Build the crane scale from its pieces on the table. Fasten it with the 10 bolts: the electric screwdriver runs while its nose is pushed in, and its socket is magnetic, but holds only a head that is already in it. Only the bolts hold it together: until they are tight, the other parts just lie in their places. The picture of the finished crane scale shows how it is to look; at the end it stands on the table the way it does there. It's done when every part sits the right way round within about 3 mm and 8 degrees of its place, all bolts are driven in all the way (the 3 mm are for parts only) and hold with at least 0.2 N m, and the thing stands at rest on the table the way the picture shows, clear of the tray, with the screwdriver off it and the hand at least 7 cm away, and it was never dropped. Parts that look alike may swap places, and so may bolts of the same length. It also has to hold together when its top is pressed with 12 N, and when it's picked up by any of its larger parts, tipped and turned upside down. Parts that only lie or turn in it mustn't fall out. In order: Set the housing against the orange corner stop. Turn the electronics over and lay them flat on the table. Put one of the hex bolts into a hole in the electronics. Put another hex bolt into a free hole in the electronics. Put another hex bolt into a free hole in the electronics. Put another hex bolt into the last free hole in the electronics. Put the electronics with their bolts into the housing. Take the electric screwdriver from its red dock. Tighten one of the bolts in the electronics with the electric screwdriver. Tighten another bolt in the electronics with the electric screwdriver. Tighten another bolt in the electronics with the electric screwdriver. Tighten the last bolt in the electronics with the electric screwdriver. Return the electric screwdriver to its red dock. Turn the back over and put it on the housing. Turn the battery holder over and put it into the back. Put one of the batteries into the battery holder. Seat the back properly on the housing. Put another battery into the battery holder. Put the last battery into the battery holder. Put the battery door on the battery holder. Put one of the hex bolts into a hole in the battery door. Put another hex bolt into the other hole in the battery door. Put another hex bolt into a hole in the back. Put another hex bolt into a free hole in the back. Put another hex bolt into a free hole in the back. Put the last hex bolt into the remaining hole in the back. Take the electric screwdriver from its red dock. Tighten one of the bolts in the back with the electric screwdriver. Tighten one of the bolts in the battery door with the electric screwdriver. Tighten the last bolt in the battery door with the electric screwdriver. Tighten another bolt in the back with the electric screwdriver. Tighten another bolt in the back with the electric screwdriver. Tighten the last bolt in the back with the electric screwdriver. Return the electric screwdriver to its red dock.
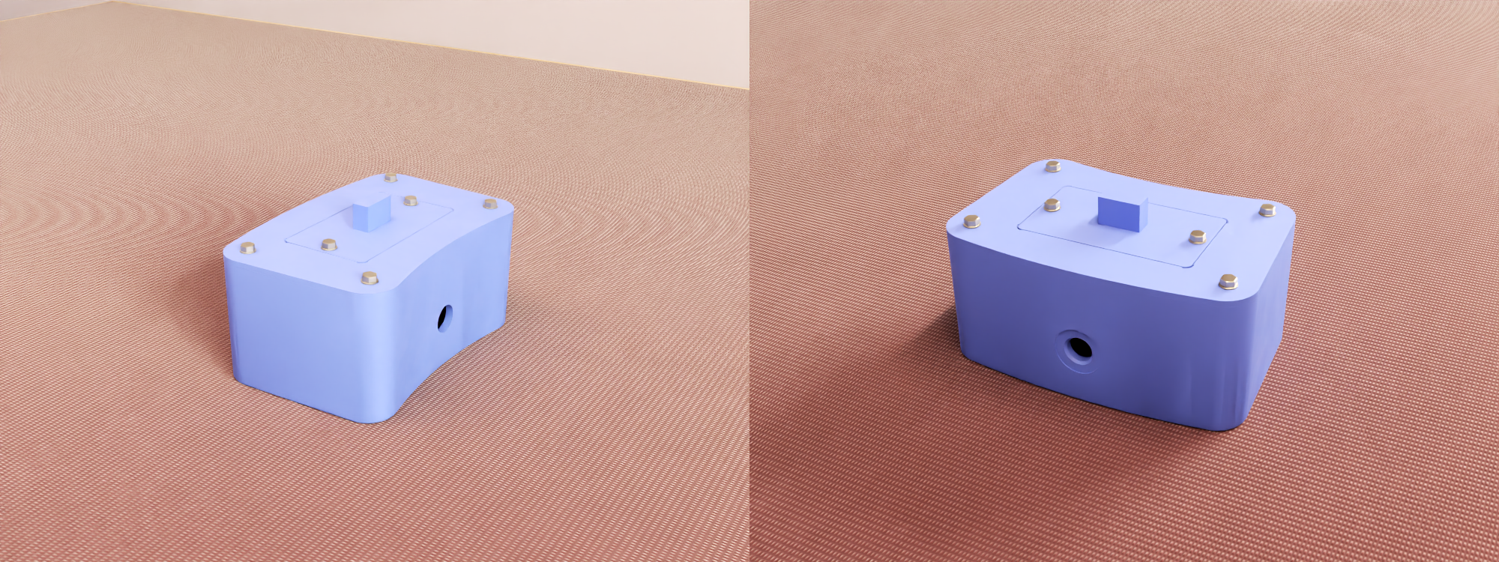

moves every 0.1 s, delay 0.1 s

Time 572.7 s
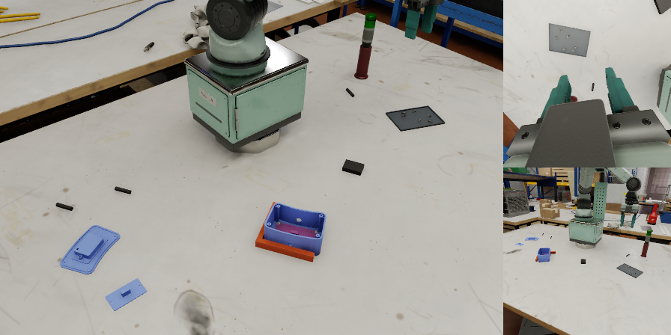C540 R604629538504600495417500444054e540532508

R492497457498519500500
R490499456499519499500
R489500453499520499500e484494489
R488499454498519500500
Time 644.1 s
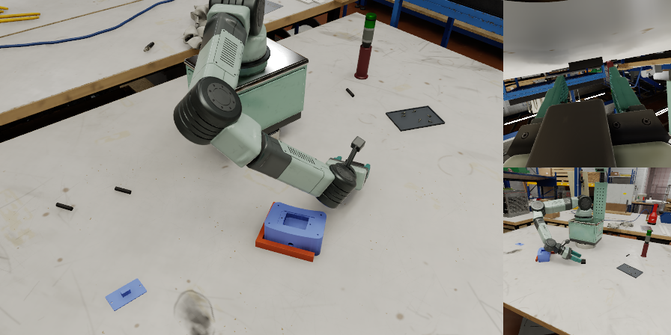C540 R562694485537544582409500542064e475618434

R506507513
R504506512
R502504509
R502502506
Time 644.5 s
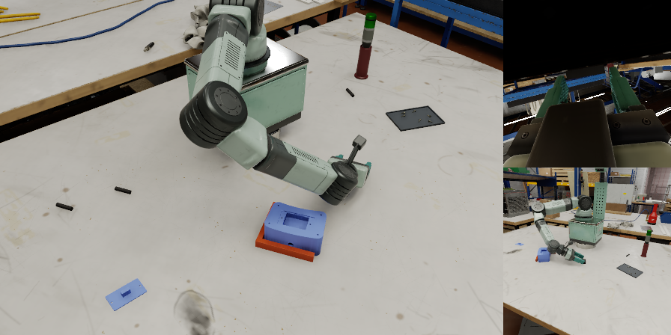C540 R564697490537544582409500542064e478621434

R502501504
R501501502
hold
R500500499499501500460
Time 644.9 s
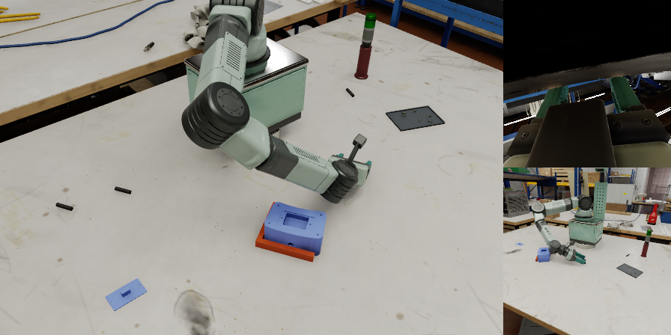C540 R564697491537544582409499542064e479621434

R500500499500501500460
R499500500500500500460
hold
R500500500500500500460
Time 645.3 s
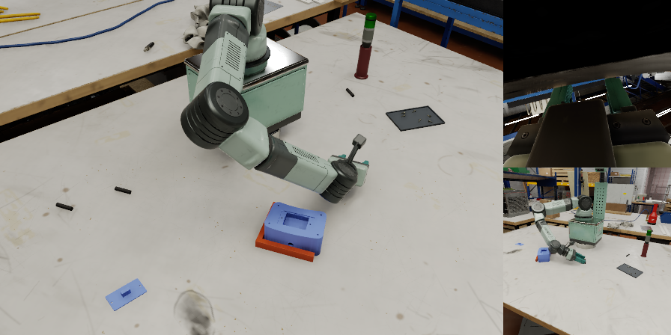C540 R564697491538544582409500542050e478621434

R500500500500500500490
R500500500500500500490
R500500500500500500490
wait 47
R500495500
R501488500e497494499
R501481498498496501500
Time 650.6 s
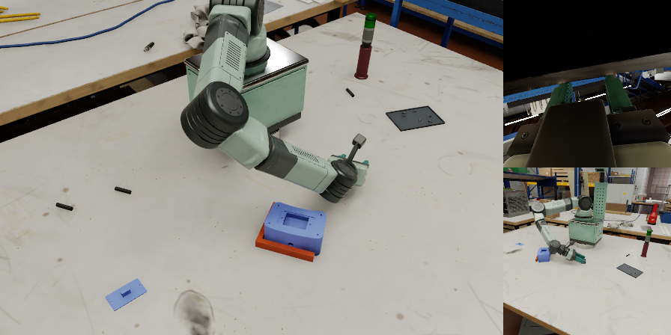C540 R564696491538544582409500542050e478620434

R501477497495490502500
R501479495492486502500
R501485493491484502500
R501489492491483502500
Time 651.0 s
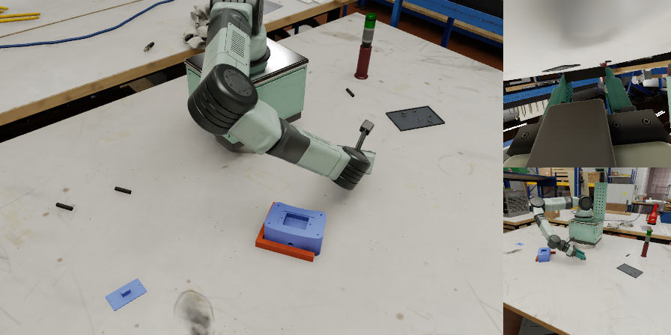C540 R565688490527550582405500531050e484609433

R502490492491483502500e531477502
R503492490490483502500
R503493489490483501500
R503494488491483500500
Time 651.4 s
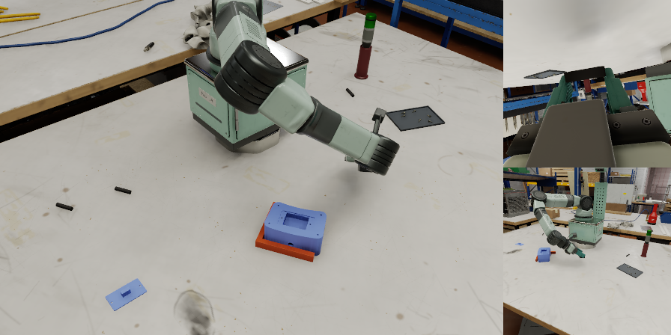C540 R565684486506562579400500507050e497599433

R503495487491483499500
R503496487490483499500e522487506
R504497486490483498500
R504498486491483498500
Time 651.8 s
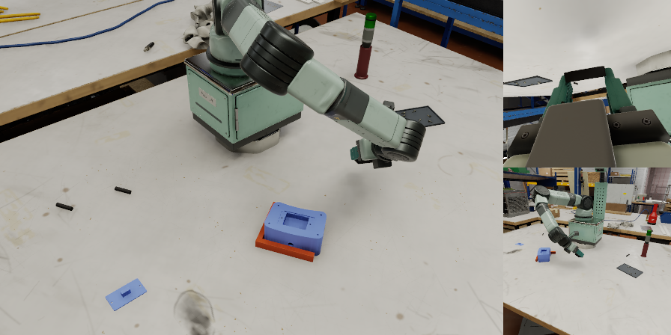C540 R567681481488572568402500482050e507592436

R503497485491483497500
R503498486491483496500
R504498486491483496500
R504498485491484496500
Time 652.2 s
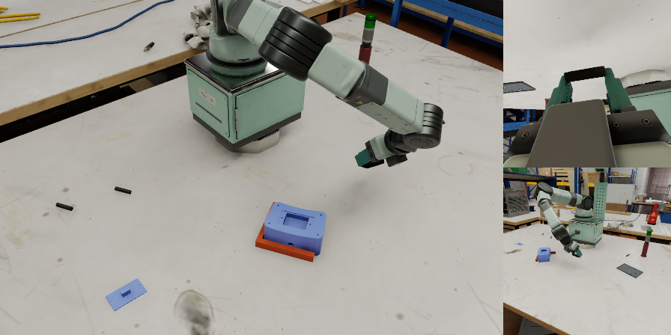C540 R568680475476581553409501458050e515587439

R504498484491484495500
R504498484492483494500e505492504
R503499484493483494500
R503499483493483493500
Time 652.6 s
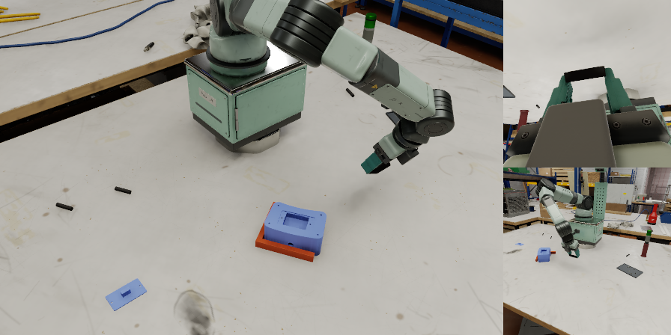C540 R570679468471589536423500437050e519582442

R503500483493483493500
R503500483494483493500
R502500484494483492500
R501500485495483491500e490494498
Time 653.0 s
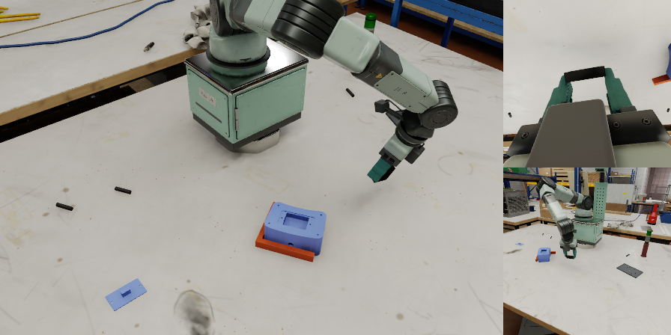C540 R571679461473594520441501419050e519579443

R500500485495483491500
R499500485496484491500
R498500485496484491500
R497501485497483491500
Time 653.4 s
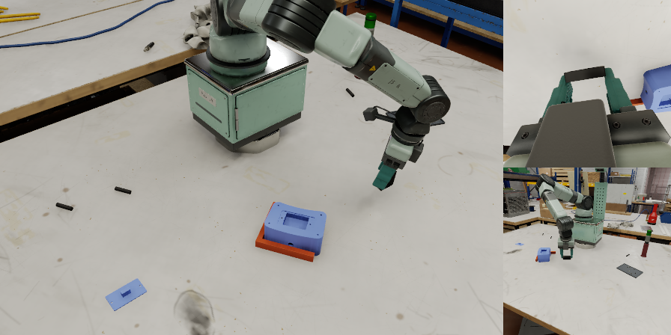C540 R571679455483598508462501407050e514576442

R496501486497483491500e479499495
R495501488498483491500
R494502490499484491500
R492503491500484490500
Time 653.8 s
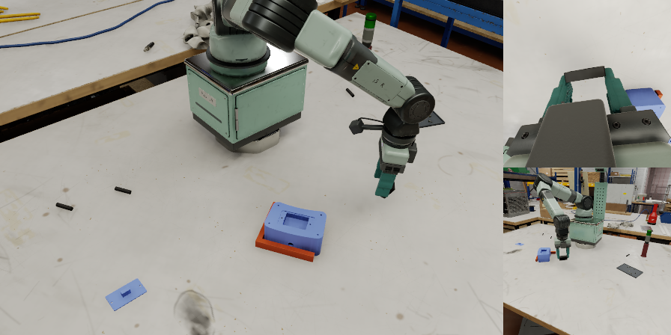C540 R569680449495600501487500401050e506575440

R491504492500483490500
R491504494500483490500
R491505495501484490500e469510494
R491506497502484491500
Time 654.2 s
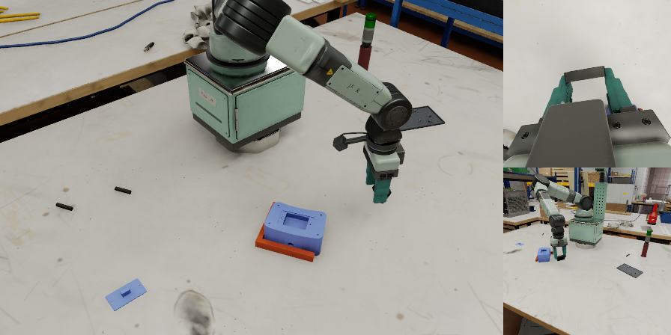C540 R566681445509600501512500401050e494575438

R491507498503483491500
R491508498503483491500
R491509498503484491500
R491510500504484491500e469529497
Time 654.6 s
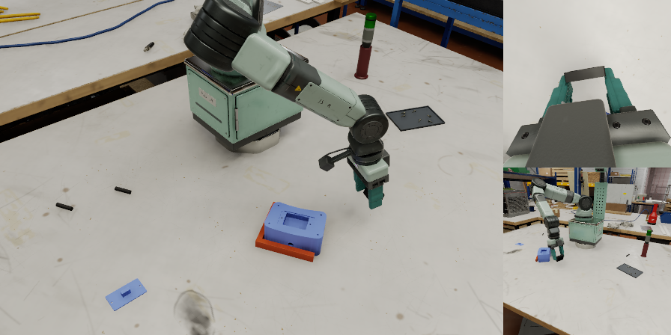C540 R562684444522597509536501407050e482582436

R492511500505483491500
R493514501505483492500
R495518501505484492500
R496521501504488494500
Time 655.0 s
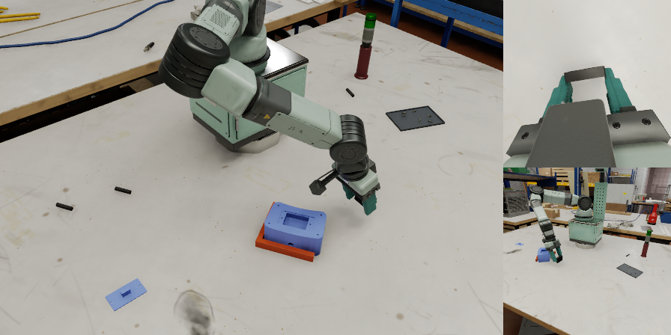C540 R559689444530593522557500418050e470595435

R497521501503493497500
R498517501501496499500
R499511500500499500514
R500506499
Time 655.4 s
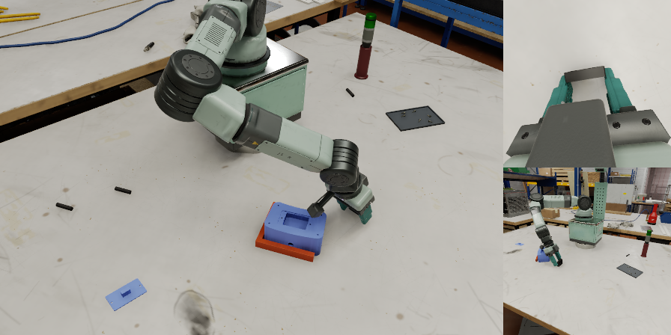C540 R557697445532590530567500426050e467606435

hold
R500501500
hold
hold
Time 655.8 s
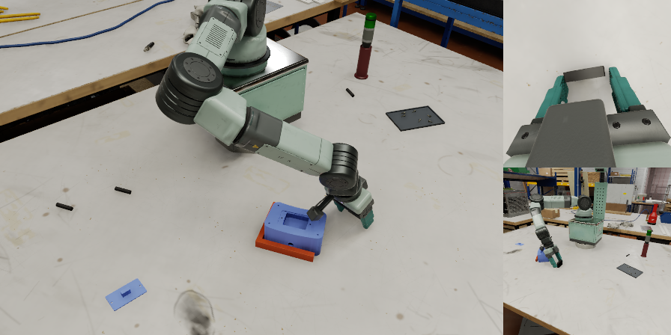C540 R557699445532590530567500426064e468607435

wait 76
R500498500
R500492500e498497501
R499484499498500503500
R497477498493500507500
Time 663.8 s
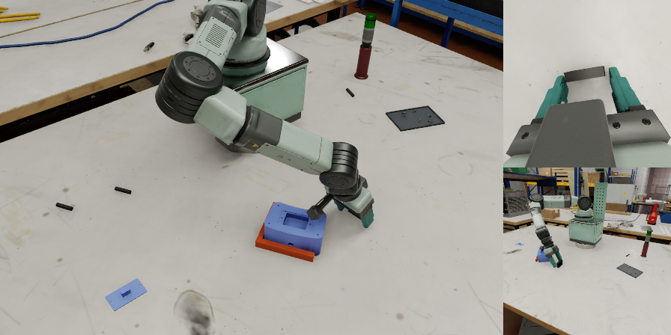C540 R557698445532590530567500426064e467606435

R497474497489500511500e521456500
R498475498488500513500
R499479499488500514500
R498480499487500515500
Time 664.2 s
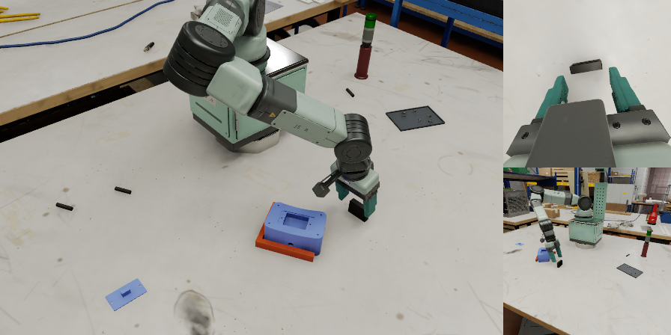C540 R556688444519597517567500426064e475590435

R499481500487500515500
R501481501487500515500
R503481502487500514500e539476511
R505481504487500515500
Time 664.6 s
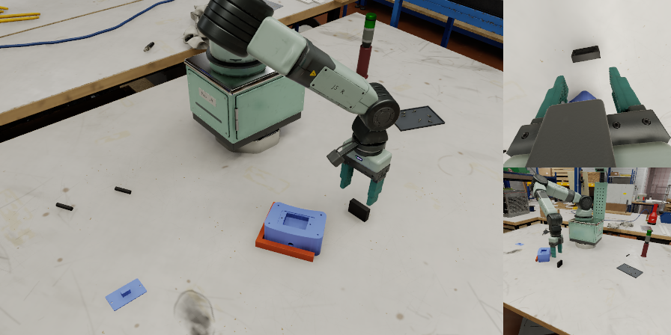C540 R556680444498600498567500426064e491574439

R506484506487500515500
R508488508487500515500
R509494509487500514500e547499514
R510499511487500514500
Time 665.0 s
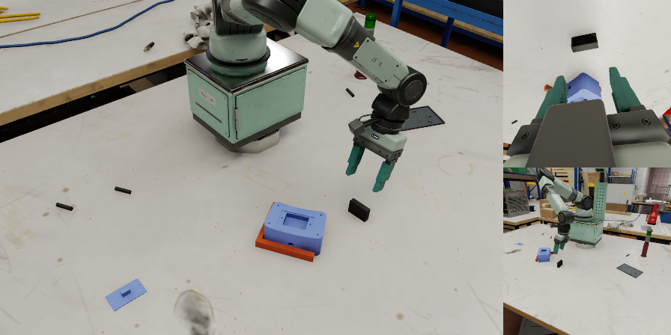C540 R558673446477595479567500426064e509567444

R509505509487500515500
R508510507487500515500
R506514505487500515500
R504516502487500514500e541530515
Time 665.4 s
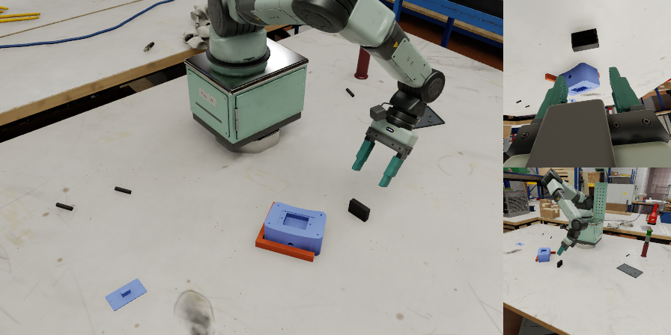C540 R562674450457582462567500426064e531571451

R502517501487500514500
R502518502487500514500
R502517502487500515500
R501516501487500515500
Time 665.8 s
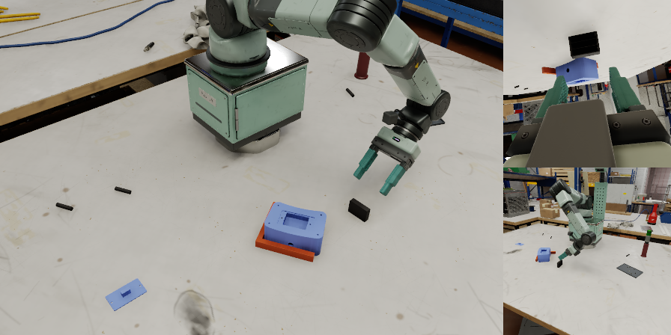C540 R563681450442563448567500425064e547584458

R499517500487499514500e530535526
R499519500488499512500e528532529
R500520501490500510500e524530529
R501518501494500506500
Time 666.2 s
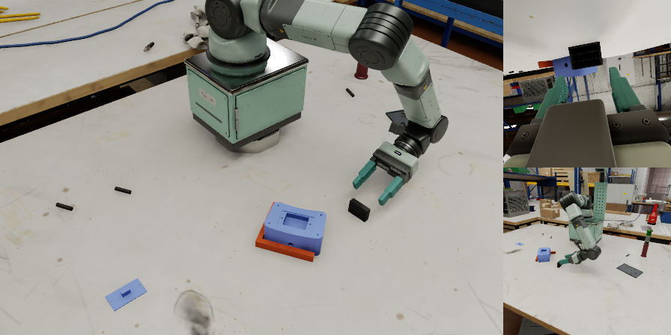C540 R563689451431539439567500426064e560599469

R501513500e508513512
R500507500
R500501500500500500500
hold
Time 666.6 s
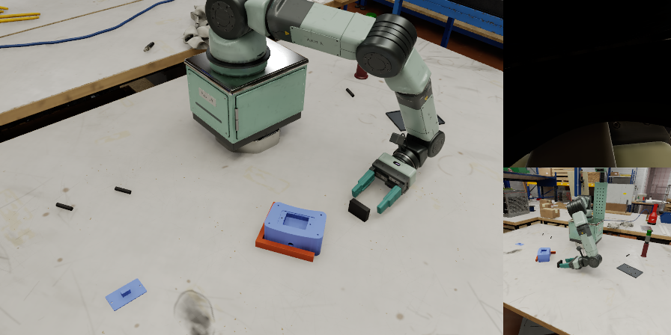C540 R564694451429532437567500425064e565606475

R500500500
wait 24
R499501498
R496502495
R494502493
R493503493
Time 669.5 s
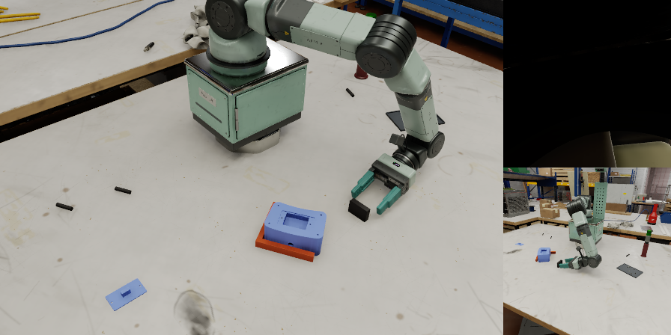C540 R563695450429532437567500425064e565606475

R494503495
R495502496
R497501497
hold
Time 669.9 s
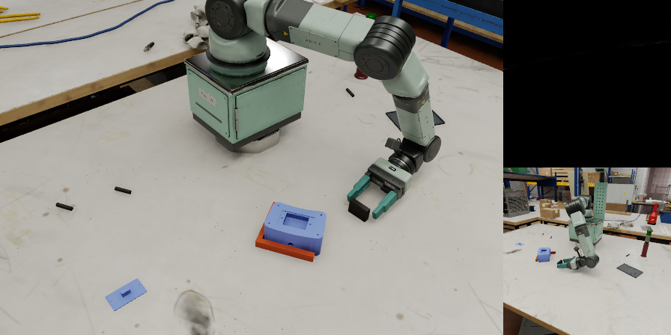C540 R560696448429532437567500425064e564606473

hold
R500500500500500500460
R500499500500500500460
R500499500500500500460
